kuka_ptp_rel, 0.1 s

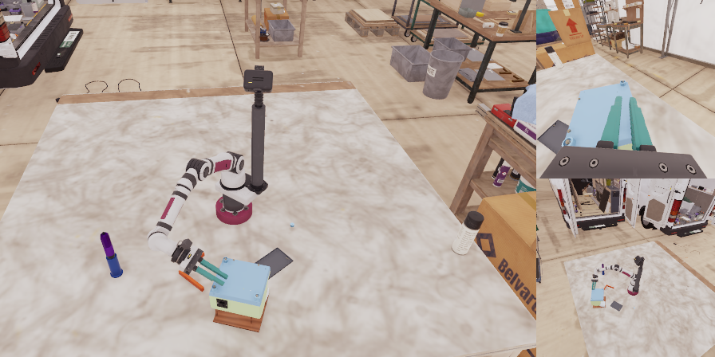R joints -12 55 62 39 99 45, 460 326 241, -23 89 -38, 97 17 -19, 13. Camera 1042 869 1292, -65 -43 -63, -57 82 3

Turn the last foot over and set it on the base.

PTP_REL {A1 -1.23, A2 -2.67, A3 2.91, A4 -0.24, A5 -3.60, A6 4.74}
